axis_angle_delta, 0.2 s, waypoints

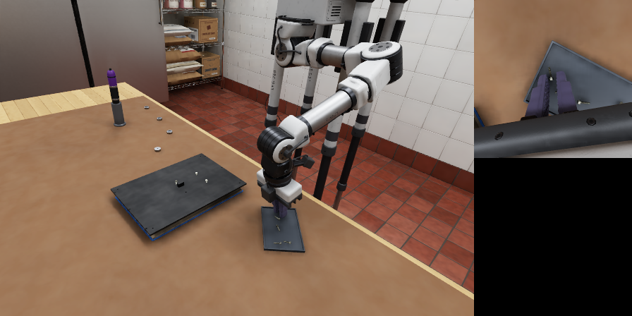R 610 313 19, -25 2 -97, 7 100 0, 12. Base. Camera 1101 641 529, -59 -61 -52, -74 67 6

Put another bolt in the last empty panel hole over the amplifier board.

position: 0.0 -0.1 -0.3; rotation: 0.20 -0.39 -0.90 0.1
base: 0.0 0.0 0.0
